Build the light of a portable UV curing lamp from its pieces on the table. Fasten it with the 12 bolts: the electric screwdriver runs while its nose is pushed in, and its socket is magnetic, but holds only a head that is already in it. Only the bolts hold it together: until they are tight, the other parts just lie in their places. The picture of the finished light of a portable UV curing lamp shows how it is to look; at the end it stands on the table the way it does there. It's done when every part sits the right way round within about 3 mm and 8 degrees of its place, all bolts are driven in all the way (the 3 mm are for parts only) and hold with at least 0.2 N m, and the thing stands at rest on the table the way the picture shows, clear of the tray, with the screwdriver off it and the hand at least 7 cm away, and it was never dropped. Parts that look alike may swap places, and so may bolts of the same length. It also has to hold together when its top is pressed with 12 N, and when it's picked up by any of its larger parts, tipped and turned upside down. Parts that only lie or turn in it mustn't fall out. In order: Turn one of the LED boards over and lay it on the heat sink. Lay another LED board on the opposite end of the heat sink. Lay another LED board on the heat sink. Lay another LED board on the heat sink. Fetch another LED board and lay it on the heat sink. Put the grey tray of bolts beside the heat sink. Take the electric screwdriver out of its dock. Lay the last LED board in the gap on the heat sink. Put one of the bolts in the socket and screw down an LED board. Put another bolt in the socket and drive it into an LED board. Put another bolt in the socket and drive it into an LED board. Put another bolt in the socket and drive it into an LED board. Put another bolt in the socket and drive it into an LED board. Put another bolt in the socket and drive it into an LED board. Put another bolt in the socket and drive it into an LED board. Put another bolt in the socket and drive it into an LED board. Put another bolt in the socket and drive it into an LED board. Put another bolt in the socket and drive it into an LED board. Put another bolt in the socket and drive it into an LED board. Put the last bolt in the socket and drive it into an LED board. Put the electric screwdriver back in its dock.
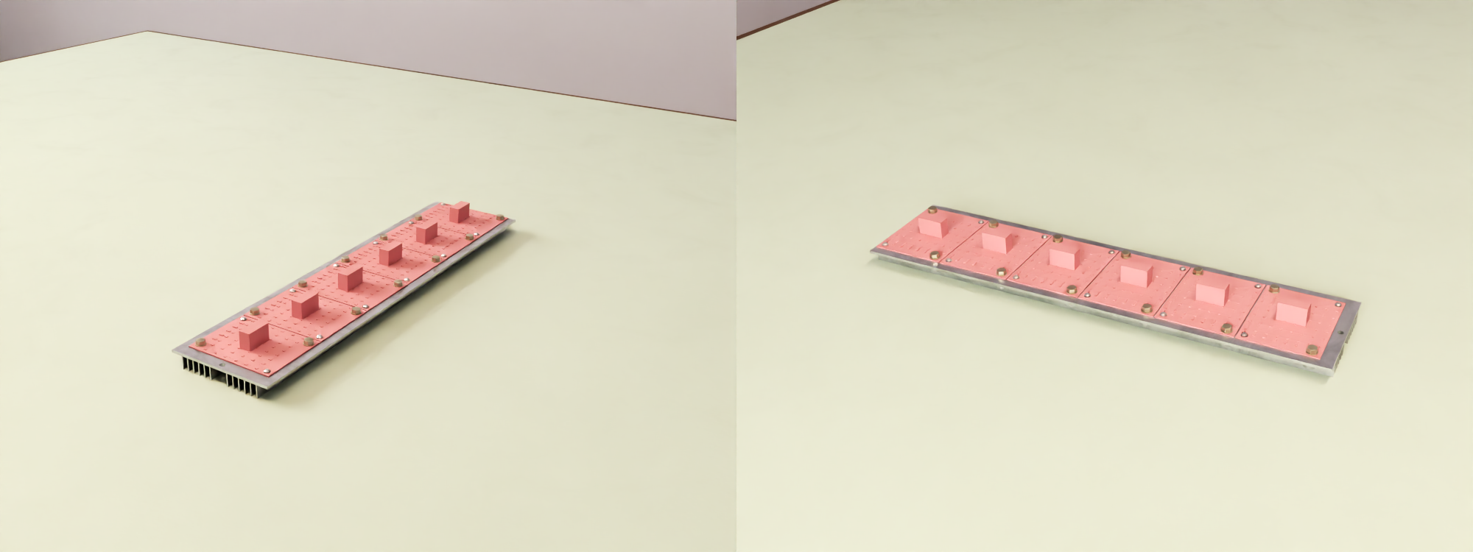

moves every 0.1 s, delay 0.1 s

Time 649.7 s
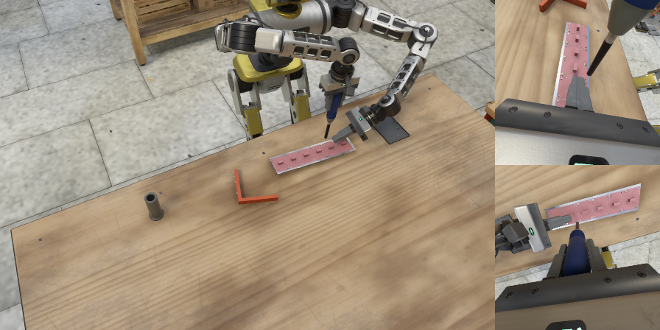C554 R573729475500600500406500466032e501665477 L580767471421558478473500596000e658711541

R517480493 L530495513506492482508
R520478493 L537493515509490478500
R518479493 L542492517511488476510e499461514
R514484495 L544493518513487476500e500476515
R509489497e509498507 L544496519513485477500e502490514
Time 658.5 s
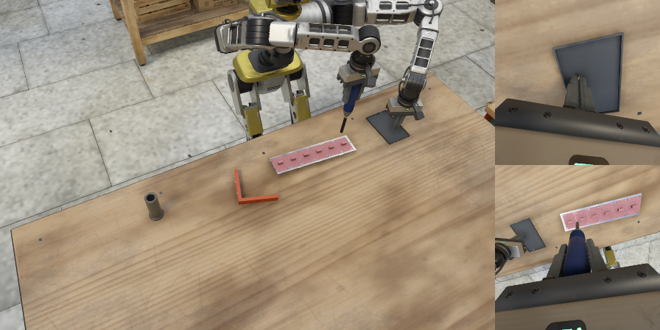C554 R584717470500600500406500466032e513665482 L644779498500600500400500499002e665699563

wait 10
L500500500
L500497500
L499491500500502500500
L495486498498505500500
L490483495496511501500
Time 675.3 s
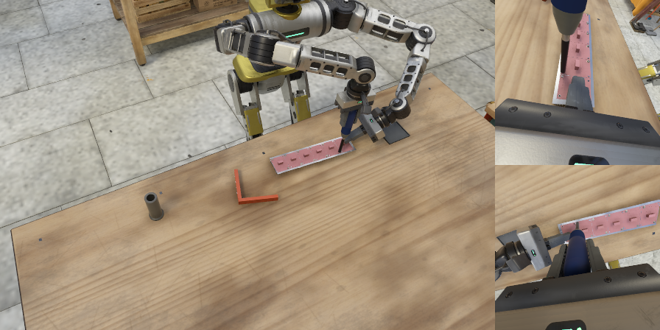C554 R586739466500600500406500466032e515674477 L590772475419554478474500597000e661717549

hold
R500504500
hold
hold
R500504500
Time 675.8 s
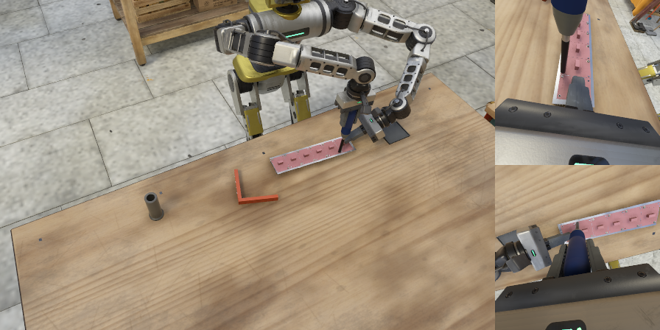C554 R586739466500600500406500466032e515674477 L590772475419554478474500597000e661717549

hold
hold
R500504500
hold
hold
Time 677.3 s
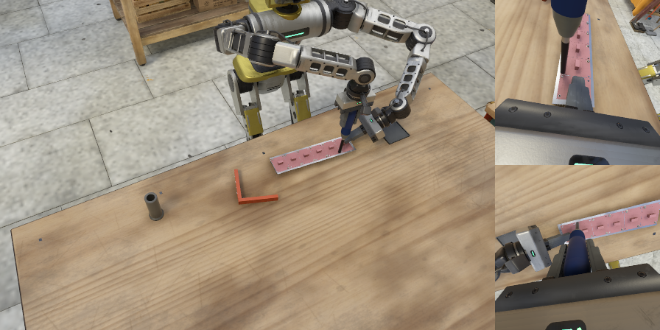C554 R586740466500600500406500466032e515674477 L590772475419554478474500597000e661717549

hold
hold
hold
hold
hold
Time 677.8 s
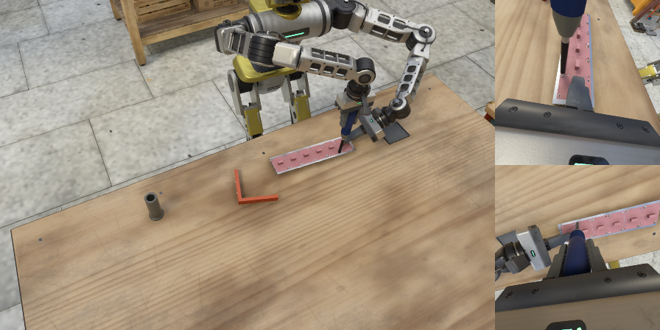C554 R586740466500600500406500466032e515675477 L590772475419554478474500597000e661717549

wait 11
R500503500
R500501500
R499499500
R499495500
R499490500
R500483500
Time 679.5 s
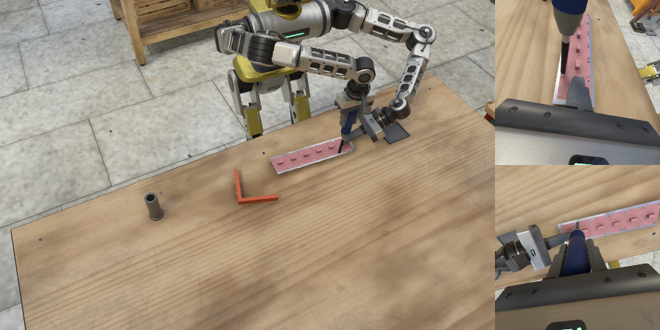C554 R586739466500600500406500466032e515674477 L590772475418554478474500597000e661717549

R501481500 L499501501
R501484500 L500498501
R500486500 L500494501
R500490501 L500491500
R500493501 L500490500
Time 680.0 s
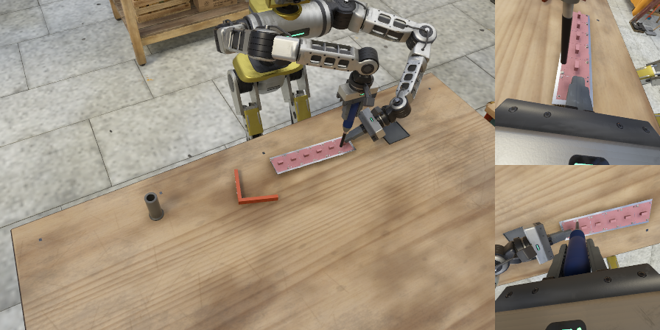C554 R586730466500600500406500466032e515671478 L590770475419554478474500597000e661716549

L500492500
L500494500
hold
hold
L499500500
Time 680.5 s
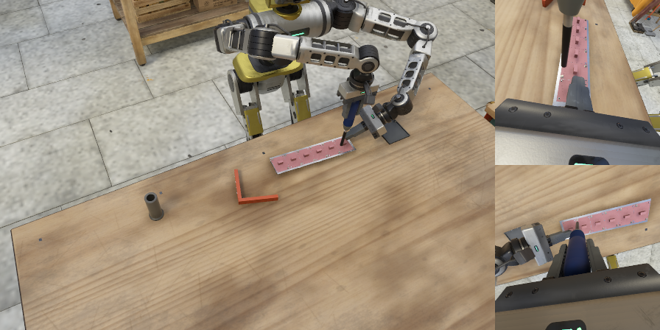C554 R586730466500600500406500466032e515671479 L590767475419554478474500597000e662715550

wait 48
R500498501 L502499501500500498500
R499495502 L507498503501500495500
R498489503 L514497507503499491514e503482505
R498483505e498489505 L522496512505499484507
R498479506 L529494516506499478509
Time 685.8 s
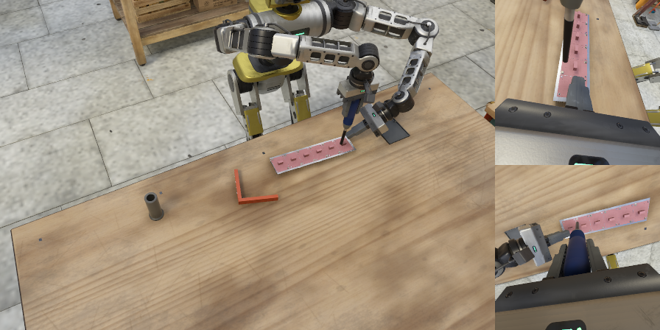C554 R585728467500600500406500466032e514670479 L593767476423560479474500596000e662711551

R498478506 L536493520508499473500
R497480505 L541494522509498471504
R497485504 L542496522509497472500
R498491503 L542499522509497475500
L542502523508496479500
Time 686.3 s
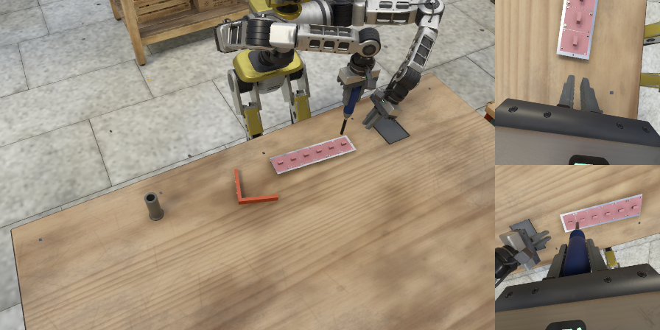C554 R584718470500600500406500466032e513665482 L612764486460591487470500596012e663695557

R500498500 L542506524507496483500
L541511524505495486500
L540514523505495489504
L538515521504495491500e504514519
L534515517504496492497
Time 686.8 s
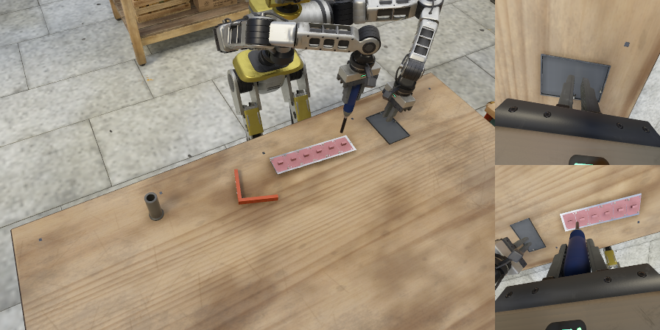C554 R584717470500600500406500466032e513664482 L635768499490599496462500593016e665695566

L526514514503497494500
L517512510502498496500
L508509506
L503506502501499499500
hold
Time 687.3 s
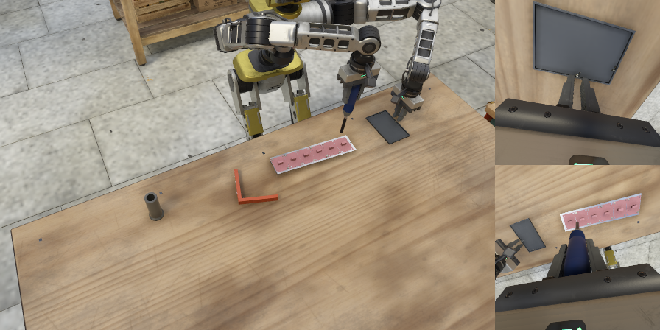C554 R584717470500600500406500466032e513664482 L647774505499600500458500591013e666699572

hold
hold
hold
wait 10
L497500499500503500500
L493501498500510500500
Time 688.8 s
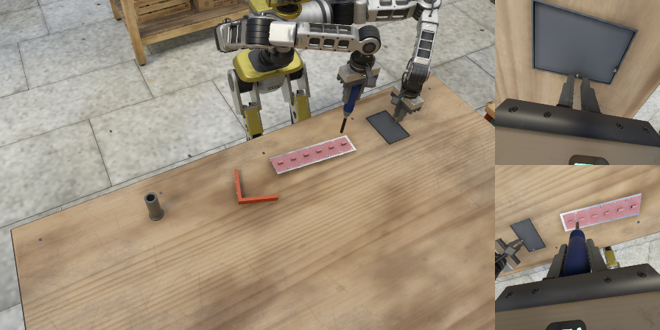C554 R584717470500600500406500466032e513664482 L647775505500600501457499590013e666699571

L491503497500512500500
L494504497
L497504498
L499505500
L500506501
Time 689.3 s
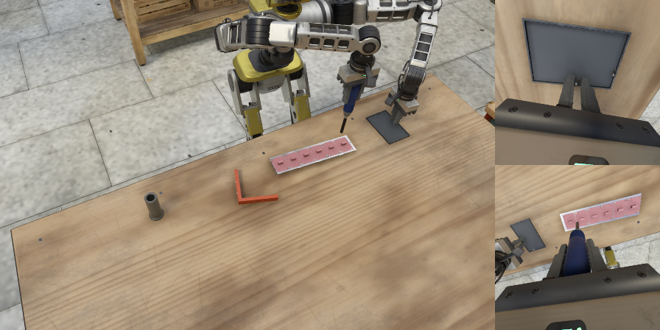C554 R584717470500600500406500466032e513664482 L644777504500600501468499595013e666699569

L500506501
hold
L500501500
L500500499500500500487
hold
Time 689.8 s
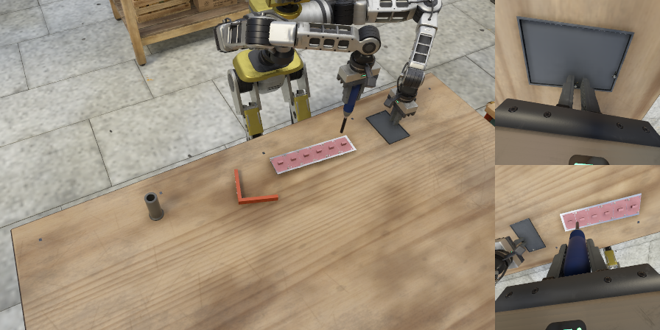C554 R584717470500600500406500466032e513664482 L644779504500600501468499595013e666700568

L500500500
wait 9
L499499500
L498498499
L498499498
L498501498499500500514
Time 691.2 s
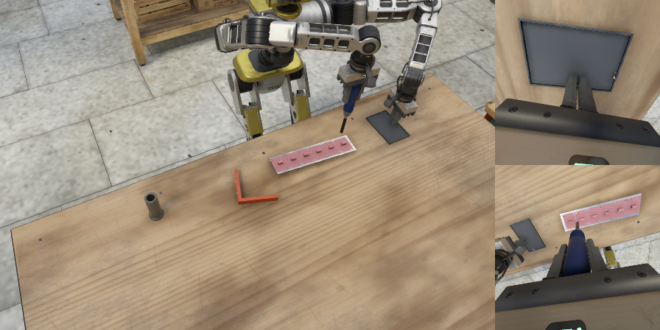C554 R584717470500600500406500466032e513664482 L644778504500600501468499595006e666700568

L499502498499500500505
hold
L500498500
L499496500
L499494500
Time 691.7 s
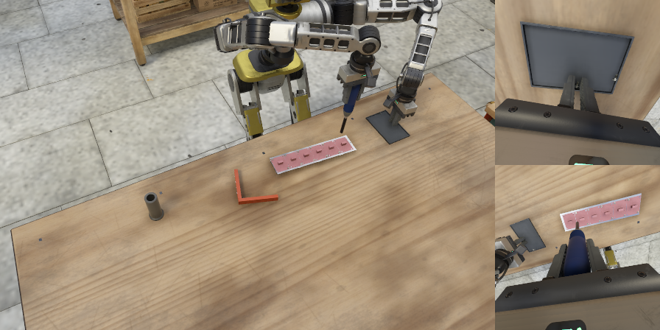C554 R584717470500600500406500466032e513664482 L643778503500600500468500595011e666700567

L500492500
L500492501
L500493501
L500496500
hold
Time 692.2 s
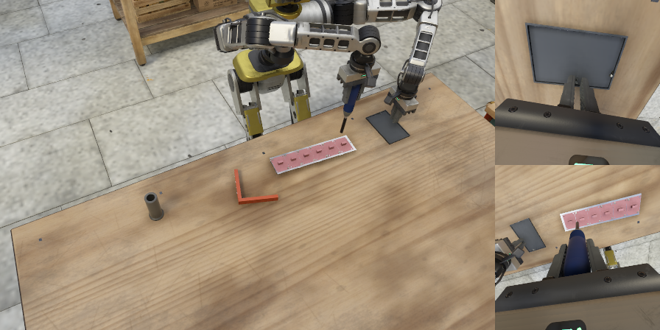C554 R584717470500600500406500466032e513664482 L643775503500600500468500595011e666699569

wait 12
L500499500
L500496500
L500493500500497500500
L500491500500491500500
L500491499500484500500
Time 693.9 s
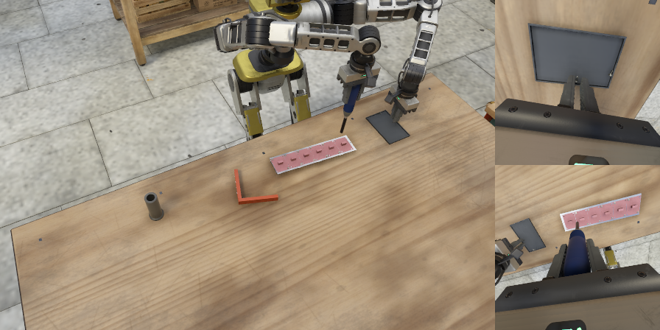C554 R584717470500600500406500466032e513664482 L643773503499600500467500594011e666699569

L500493499500474500500
L499496500500466500500
L499499501500460500500
L499501501500456500500
L499501500500455500500e499497498
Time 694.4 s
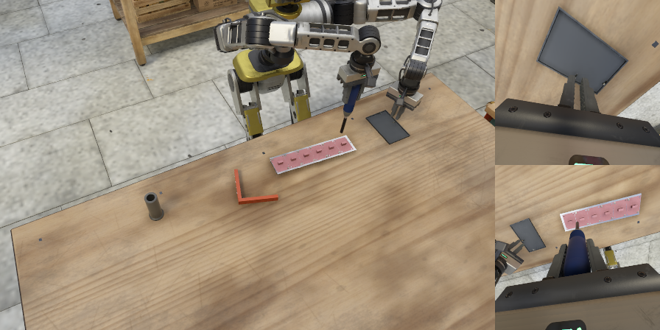C554 R584717470500600500406500466032e513664482 L643770503500600500424500565011e666698570

L500501500500455500503
L500501500500455500500
L499502501500455500496
L499502501500455500500
L499502501500455500500e500498499
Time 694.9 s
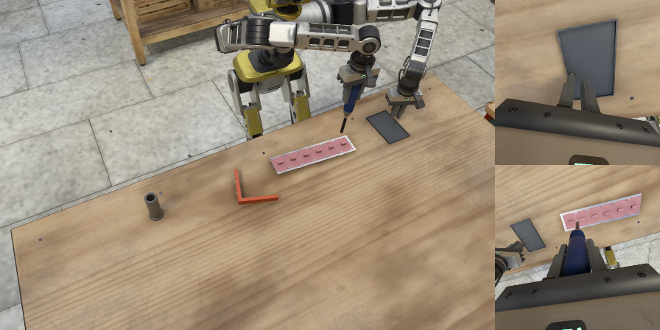C554 R584717470500600500406500466032e513664482 L643771503500600500401500487010e666698569

L500501500500455500500
L500501500500455500500
L500502500500454500500
L499502500500455500503
L499502500500457500503e499498498
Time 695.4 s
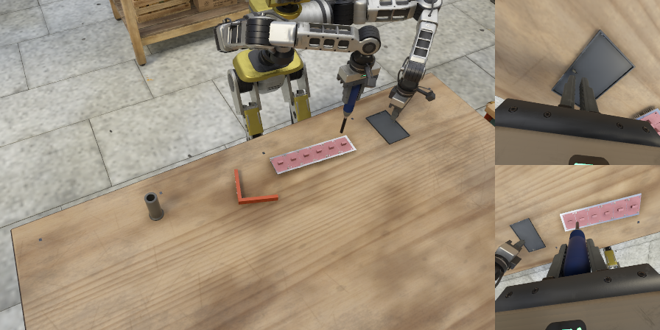C554 R584717470500600500406500466032e513664482 L642772503500600500444500417010e666698569

L499503500500461500496
L499504500500468500500
L499505500500477500500
L500505500500487500500
L501504500500494500500
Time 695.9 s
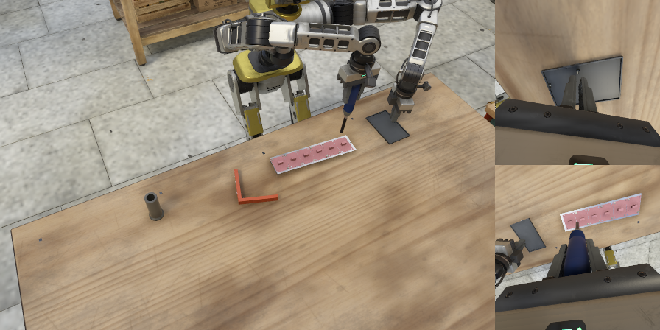C554 R584717470500600500406500466032e513665482 L642774503500600500505500400007e665699568

hold
L500501500
hold
hold
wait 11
L500501500500495500500
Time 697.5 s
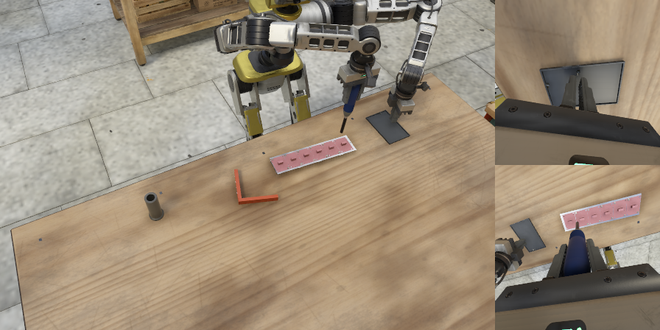C554 R584717470500600500406500466032e513665482 L642775503500600500511500401007e665699568

L500501500500489500500
L500503499500489500500
L500504499
L499505500
L499506500
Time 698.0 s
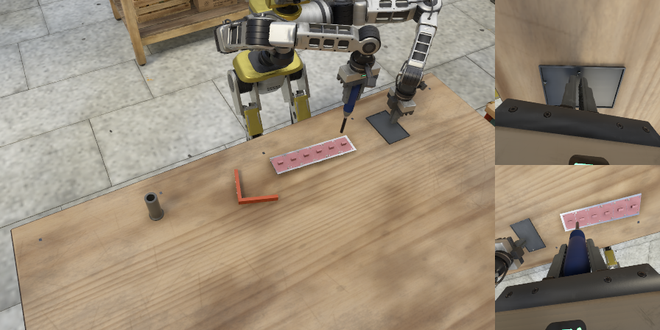C554 R584717470500600500406500466032e513665482 L642776503500600500523500403007e665699567

L500506500
L501506500
L500504500
L500502500
L500501500500500500493
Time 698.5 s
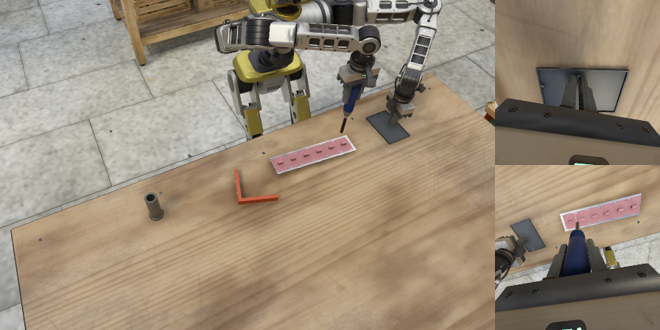C554 R584717470500600500406500466032e513665482 L642779503500600500523500403007e665700567

hold
hold
hold
hold
hold
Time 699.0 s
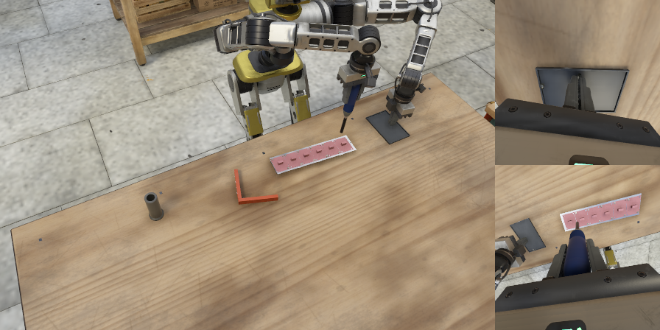C554 R584717470500600500406500466032e513665482 L642779503500600500523500403001e665700567

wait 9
L500498500
L500495500
L499489499500503500500
L497485498500507499500
L493484497500515497500
L490485495500524496500
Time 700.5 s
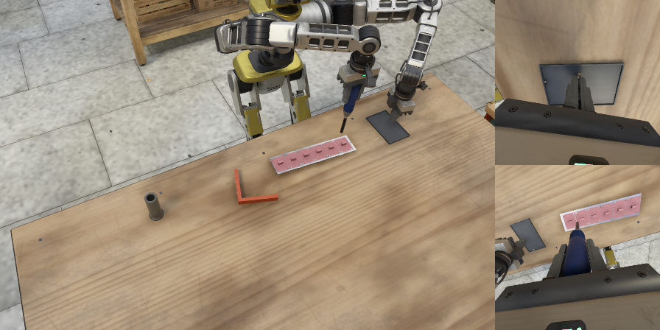C554 R584717470500600500406500466032e513665482 L641774502501600500516500401001e665699567

L487489493500533495500
L485493491499539494500
L483495490498543493500e497492487
L483495490497543493500
L484494490496543494500
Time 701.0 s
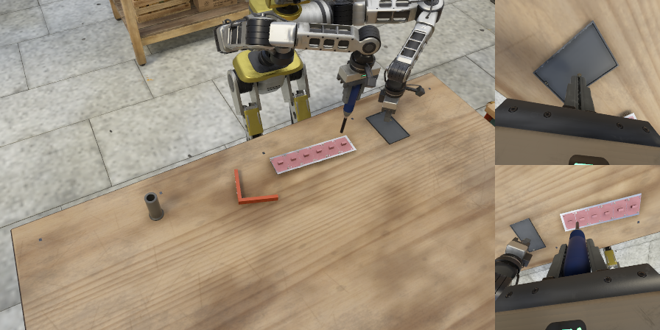C554 R584717470500600500406500466032e513665482 L633769498511599494450500414001e664696561

L483494490495544496500
L483495490494544497500e501498503
L483495490493544497500
L483495490493544498500
L484496491493544499500
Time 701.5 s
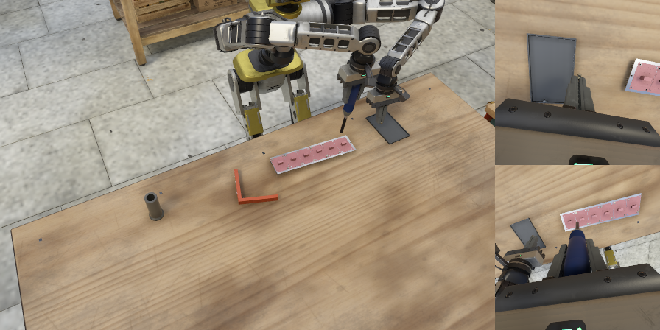C554 R584717470500600500406500466032e513664482 L624766493505597475402500478001e664694561

L484495491492544501500
L483495491492543502500e501502508
L482495490490541504500
L481495489487539507500
L479496487483534513500
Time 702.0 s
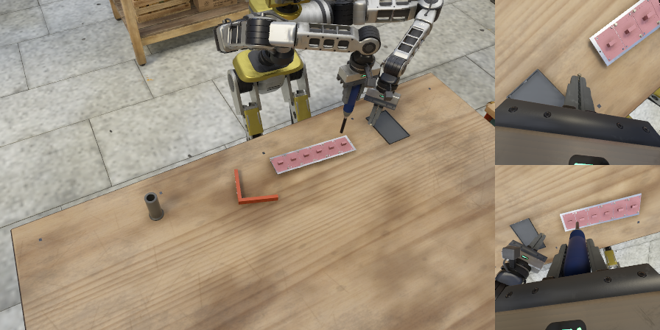C554 R584717470500600500406500466032e513664482 L615764487477591466416499554001e665697565

L477497485481529518500
L477497485481524522500e502526502
L478497485482519524500
L478498485483517526500
L476498484484518529500
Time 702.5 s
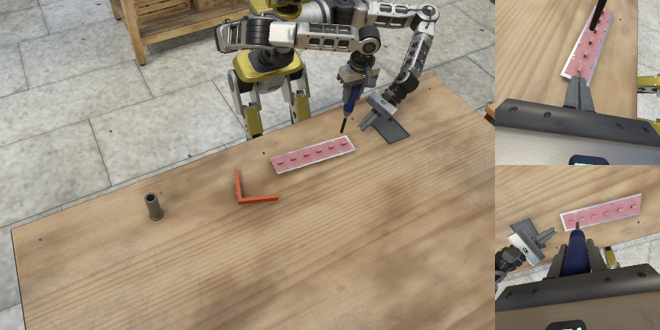C554 R584717470500600500406500466032e513664482 L603762480430560461450498587001e666708567

L474497483485518531500
L474496484487516530500
L476496487490515527500
L480496490494511520500
L483497493497507512500
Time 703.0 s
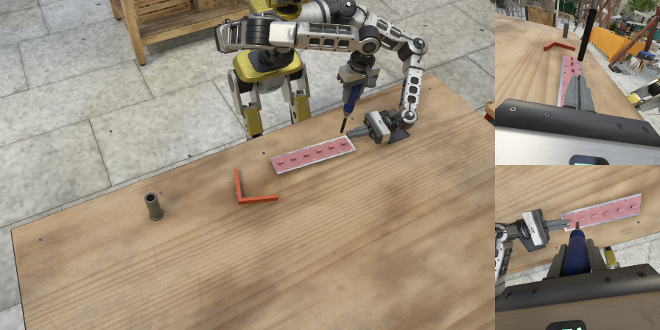C554 R584717470500600500406500466032e513664482 L590761472402508479479500598001e659730551

R500499501 L489498497498503506500
L494499499
hold
hold
hold
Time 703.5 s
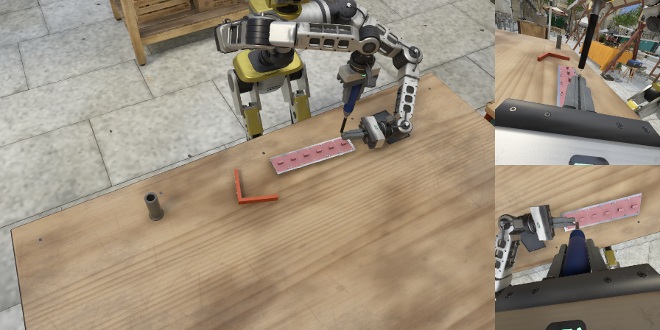C554 R584717470500600500406500466032e513664482 L586760470401499483483500599001e654736546

L500500500
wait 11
L500500500500500500509
L497499500
L494499499
L492498499500500500509
L493497500
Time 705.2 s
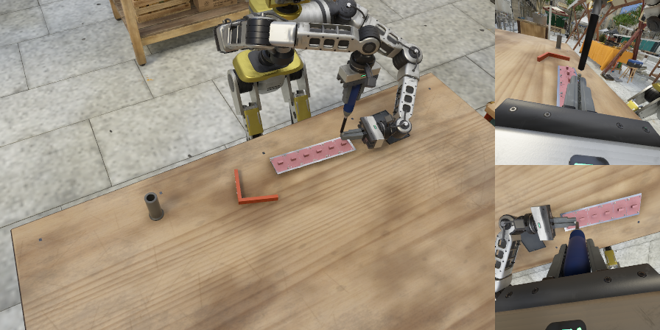C554 R584717470500600500406500466032e513664482 L584760470401499483483500599002e654736546

L497496500
L500495500
L501495500
L500496500500501500509
L500496500
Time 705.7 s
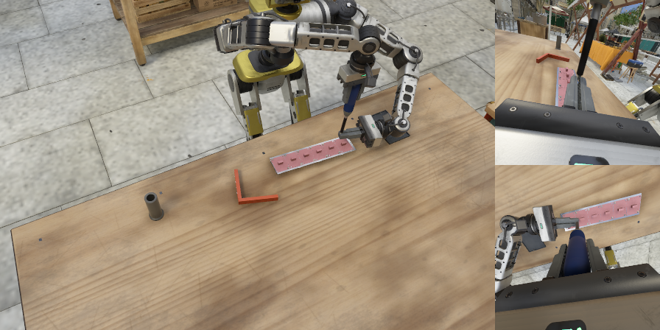C554 R584717470500600500406500466032e513664482 L583758470402500483483500598002e654735546

L500496500500500500509
hold
L500496500
L501496500
L501495500
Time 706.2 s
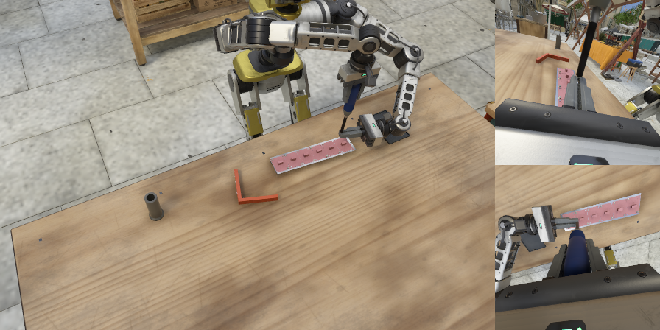C554 R584716470500600500406500466032e513664482 L583757470401501483483500599003e655734546

L500495500
hold
hold
L499498501
L499499501
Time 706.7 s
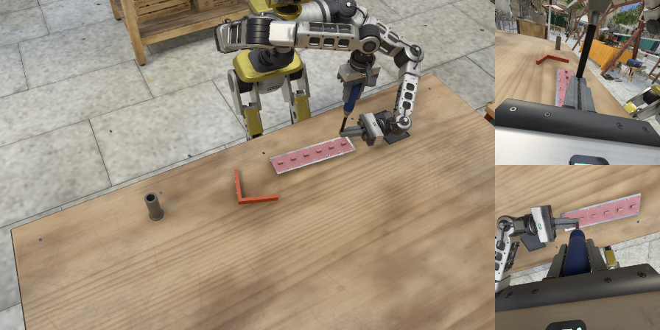C554 R584716470500600500406500466032e513664482 L583756470401500483483500599003e655734546

L500500500
L500501499
hold
L499500500
hold
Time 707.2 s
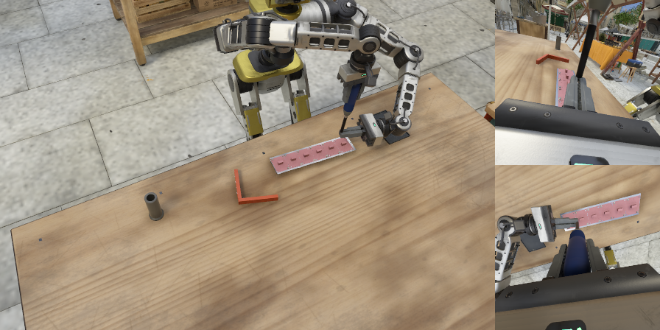C554 R584716470500600500406500466032e513664482 L583756470401500483483500599002e655734546

L500500500
hold
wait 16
L499500500500500501514
L499500500500500501510
L500501500500500500500
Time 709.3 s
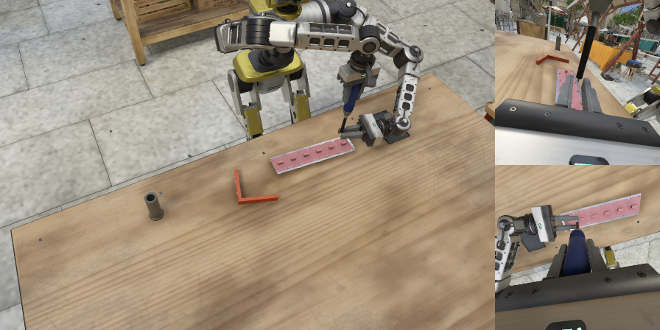C554 R584717470500600500406500466032e513664482 L583756470401499483483500599016e655734546

hold
L501500501
L502501501
L505502501500500499500
L508505501500500498500
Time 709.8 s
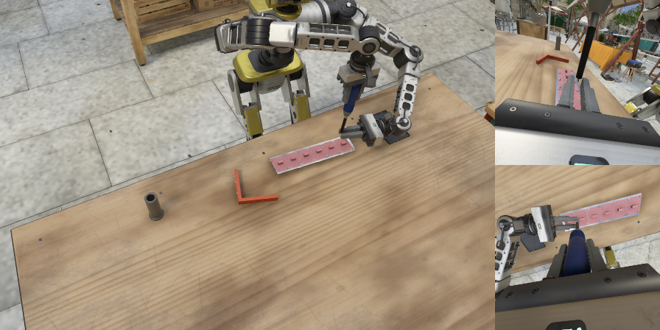C554 R584717470500600500406500466032e513664482 L584757470401500483483500599012e655735546

L509507503501499495500e504492503
L508509504502498490500
R500500501 L506511505503497484500
R500504503 L505513506505497480500
R500508507 L505513506505497478503
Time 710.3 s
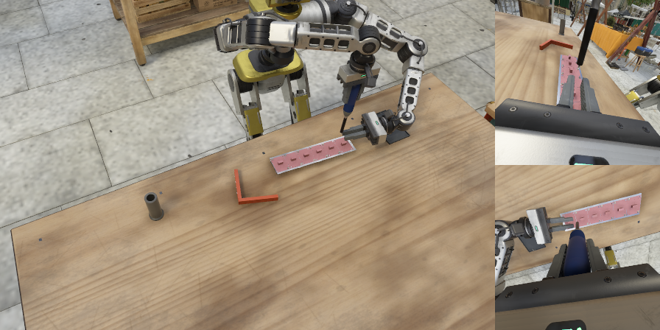C554 R584717471500600500406500466032e513664482 L588761472404519480480500598012e658729548

R500515511 L505514506505496477500
R500520514 L505514505505496479492
R499523516 L504514505504498485500
R499523516 L502514504503499490494
R500521513 L501513502
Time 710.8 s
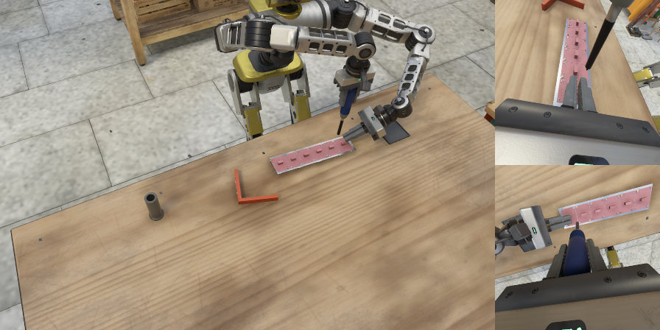C554 R584728477500600500406500466032e512665481 L590769475417552478475500597000e661718550

R500518508 L499510500
R500513503 L499507500
R499508501 L500504500
R500505500
R501503500
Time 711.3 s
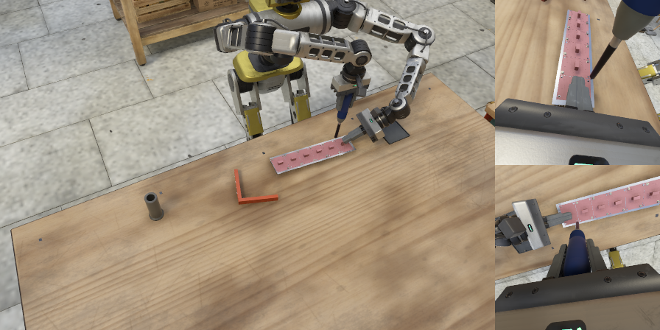C554 R584735480500600500406500466032e513667480 L590772475418554478474500597000e661719550

hold
L500504501
hold
hold
hold
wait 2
